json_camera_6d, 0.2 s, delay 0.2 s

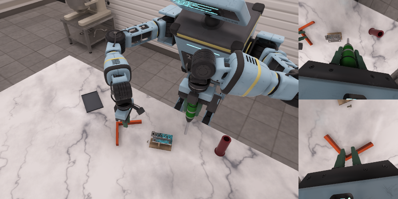R -109 112 910, 0 70 71, -27 68 -68, 19. L 159 40 711, -1 70 72, 87 35 -33, 35. Base. Camera 798, 1 -70 -71
{"right": {"position": [-0.109, 0.112, 0.910], "rotation": [0.963, 0.192, -0.187, -0.268, 0.685, -0.678], "gripper": 0.019}, "left": {"position": [0.159, 0.040, 0.711], "rotation": [0.484, -0.624, 0.613, 0.875, 0.352, -0.332], "gripper": 0.035}, "base": [0.000, 0.000, 0.000]}

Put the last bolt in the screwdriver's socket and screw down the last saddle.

{"right": {"position": [-0.066, 0.159, 0.897], "rotation": [0.963, 0.193, -0.186, -0.269, 0.683, -0.680], "gripper": 0.019}, "left": {"position": [0.186, 0.039, 0.693], "rotation": [0.272, -0.690, 0.671, 0.962, 0.202, -0.183], "gripper": 0.000}, "base": [0.000, 0.000, 0.000]}
